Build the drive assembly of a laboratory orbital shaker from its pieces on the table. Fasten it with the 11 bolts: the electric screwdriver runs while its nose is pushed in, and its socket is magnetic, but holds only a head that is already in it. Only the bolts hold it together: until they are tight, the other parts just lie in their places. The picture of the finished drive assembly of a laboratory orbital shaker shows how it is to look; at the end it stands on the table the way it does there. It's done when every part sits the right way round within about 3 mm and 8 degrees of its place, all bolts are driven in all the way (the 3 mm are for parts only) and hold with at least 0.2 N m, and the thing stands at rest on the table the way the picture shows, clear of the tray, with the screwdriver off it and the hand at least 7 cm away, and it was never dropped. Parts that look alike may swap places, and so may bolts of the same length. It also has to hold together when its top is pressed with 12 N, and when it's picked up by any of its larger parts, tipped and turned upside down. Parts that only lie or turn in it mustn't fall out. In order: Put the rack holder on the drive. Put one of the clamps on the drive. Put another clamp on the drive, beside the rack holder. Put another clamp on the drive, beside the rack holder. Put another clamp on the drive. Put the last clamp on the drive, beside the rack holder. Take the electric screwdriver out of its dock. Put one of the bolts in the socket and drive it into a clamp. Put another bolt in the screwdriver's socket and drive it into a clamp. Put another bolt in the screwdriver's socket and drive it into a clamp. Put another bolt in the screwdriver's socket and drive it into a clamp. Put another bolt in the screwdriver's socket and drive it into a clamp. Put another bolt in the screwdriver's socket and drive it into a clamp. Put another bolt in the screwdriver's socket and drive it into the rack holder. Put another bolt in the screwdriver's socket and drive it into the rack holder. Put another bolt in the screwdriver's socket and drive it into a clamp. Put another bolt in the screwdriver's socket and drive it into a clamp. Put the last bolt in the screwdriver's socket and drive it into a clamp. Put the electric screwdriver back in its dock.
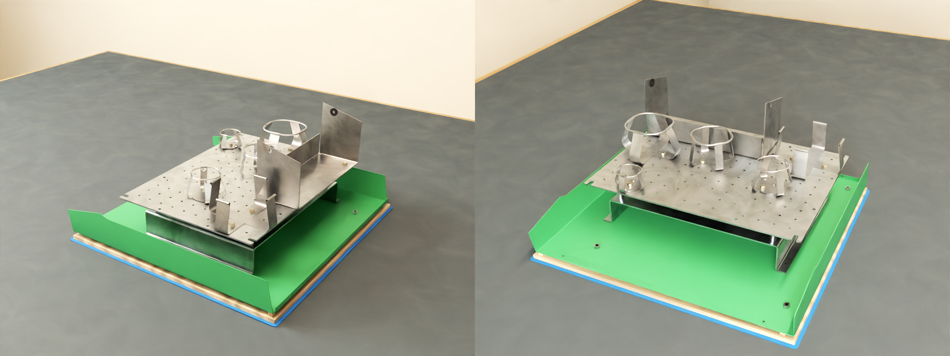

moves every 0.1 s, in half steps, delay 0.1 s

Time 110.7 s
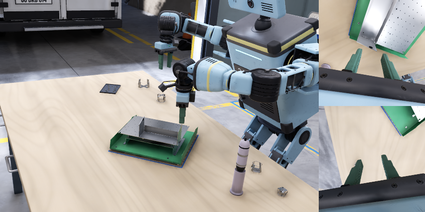C523 R515630684500600499427499432045e534587758 L536650580505599511507489599047e597594530

L583480445515464488500
L583474443515466488500
L581474441514466484500
L583476441514464482500
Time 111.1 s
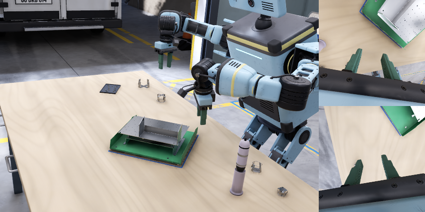C523 R515631684501600499427500432045e534587758 L554645567510597523479479596047e616595517

L583478445514464482500
L588480446514466480500
L588480446514466480500
L587480444514466480500
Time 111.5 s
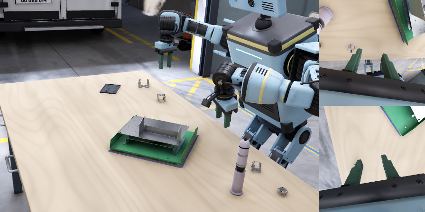C523 R515631684501600499427500432045e534587758 L573641555514592536452474584047e638596510

L583482445512466480500e595492487
L581490445511468478500
L583498445513468478500
L581508443511468476500
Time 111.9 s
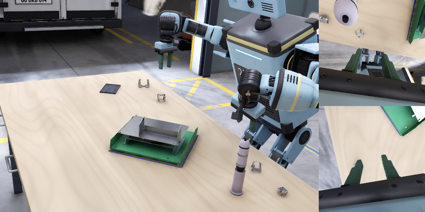C523 R515631684501600499427500432045e534588758 L591638543517586549429476567047e658595508

L577518443511470474500
L575526444511472474500
L579532445509472475500
L576534450509474475500
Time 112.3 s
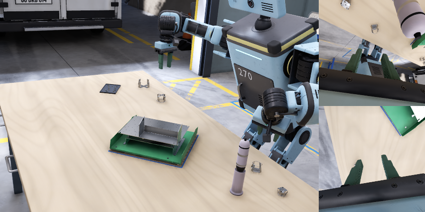C523 R515631684501600499427500432045e534588758 L608643531521578559413487547047e673597510

L570536452509476477500
L559548460508480481500
L544562470504486485500
L530578480503492490500
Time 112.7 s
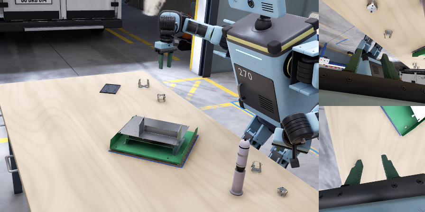C523 R515631684501600499427500432045e534588758 L621654522522571567406498533047e680598512

L517590488501496494500
L505598493
L499600496e467518492
L498590500
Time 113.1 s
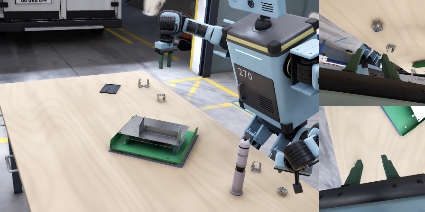C523 R515631684501600499427500432045e534588758 L623675520523570568405500531047e674603511

L498572500
L500554502
L500534502
L500518500
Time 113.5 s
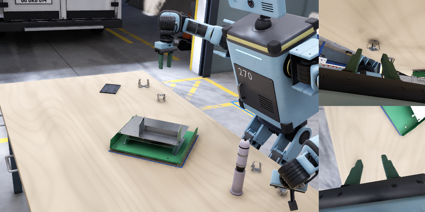C523 R515631684501600499427500432045e534588758 L623687521523570568405500531047e669606510

hold
L500502500
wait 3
L500500502
L501504506
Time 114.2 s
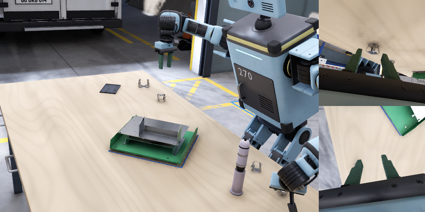C523 R515631684501600499427500432045e534588758 L623688521522570568405500531047e669607510

L501508510
L504512514
L506514517
L509516519
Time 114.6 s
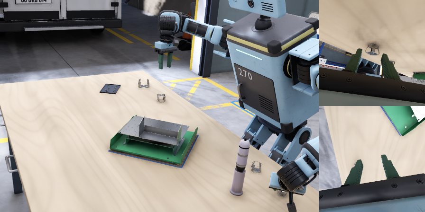C523 R515631684501600499427500432045e534588758 L624690523523570568405500531047e670607510

L506516517
L504512512
L501506506
L500502502
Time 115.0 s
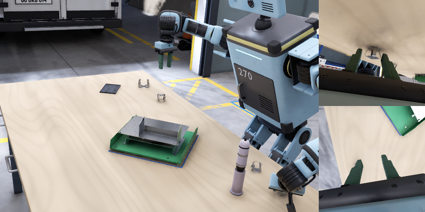C523 R515631684501600499427500432045e534588758 L625693526523570568405500531047e670608510

hold
L500500500500500500484
hold
hold
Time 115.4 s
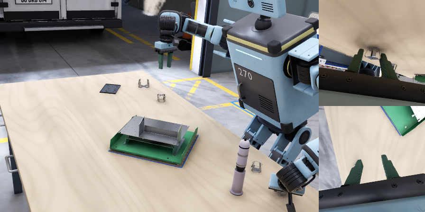C523 R515631684501600499427500432045e534588758 L625693526523570568405500531035e670608510

hold
hold
L500500500500500500492
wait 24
L500494500
L500486500
L498472502500502502500
L495464509503504504500
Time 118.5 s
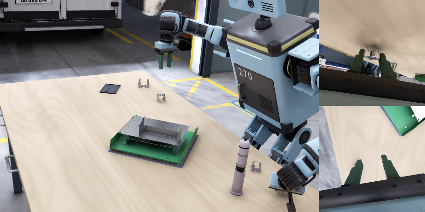C523 R515631684501600499427500432045e534588758 L625691526522570567405500531035e672606510

L492462519505506509500
L488464530506510517500
L479458543510516527500
R500500500500500500493 L475450554514520532500
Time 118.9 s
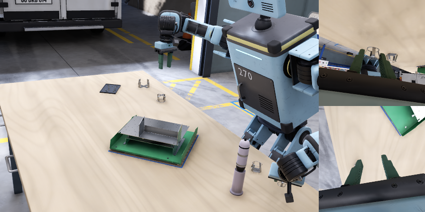C523 R515631684501600499427500432045e534588758 L623682531520570568408490537035e676604511

R503498492498496498500 L472436564517524538500
R507498479492492497500 L473426568518526542500
R513498460483486496500 L469426573516526544500
R520498441477478495500 L467428573516528546500
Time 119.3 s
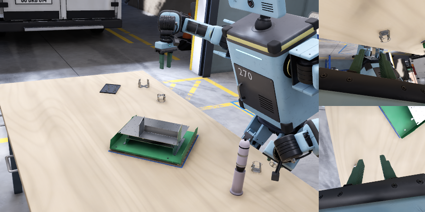C523 R516630681502600495430498429038e533588757 L617668545513567574424459550035e680601512

R526494420469470494500e485496482 L463432571517528550500
R528488406463464493500 L455436571517528554500
R532488403459464493500 L446442566516528556500
R535490401457464496500 L440446562514528559500
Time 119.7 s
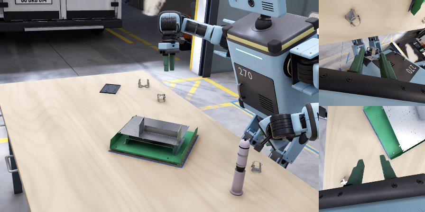C523 R522629663511596473447483417038e529588752 L608654561505561579457430557035e679600512

R537486398456464500500e480508470 L433446561512528563500
R537484396454464502500 L429448558511528565500
R537486396452466504500 L426450554509526565500
R537490396450468505500e475524461 L424454552509524567500e444508489
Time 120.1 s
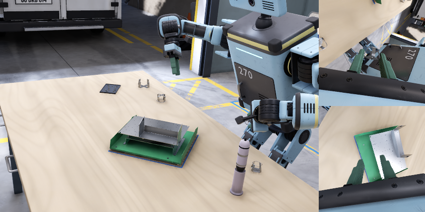C523 R529626641521583448470455416038e524591745 L593642574495554584507416554035e668602510

R537488396451472509500 L419458545505524570500
R539488398449474511500 L412464538503522572500
R536486403451476513500 L409470530503520570500
R530492409455478512500e481538448 L407478526501518570500
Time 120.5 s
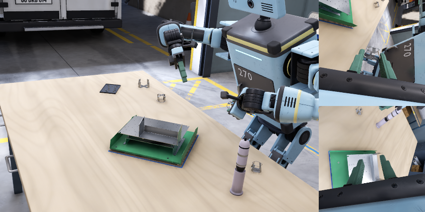C523 R538624619530562427491426434038e518598734 L576634584485545588557432545035e654605508

R526494422461484509500 L404484523499516569500
R522496435469488508500 L410488520496514565500
R519502447480494505500 L423492514497512555500
R516508455490496503500 L439494510498508545500e455522512
